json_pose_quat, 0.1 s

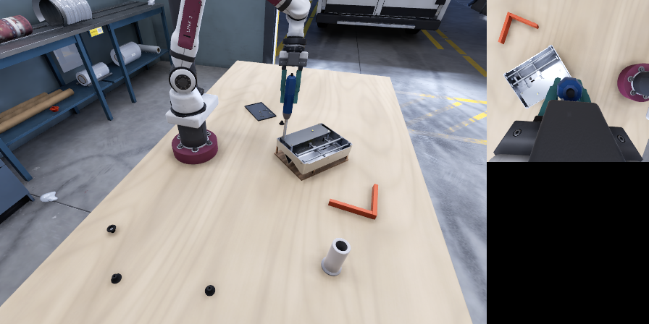R 323 70 230, 7 -35 -93, -98 -18 -1, 29. Camera 400 -648 591, -23 71 -66, 95 30 0
{"arm": {"position": [0.323, 0.070, 0.230], "rotation": [0.113, 0.754, -0.632, 0.140], "gripper": 0.029}}

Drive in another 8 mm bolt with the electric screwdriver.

{"arm": {"position": [0.323, 0.071, 0.230], "rotation": [0.113, 0.754, -0.632, 0.141], "gripper": 0.000}}
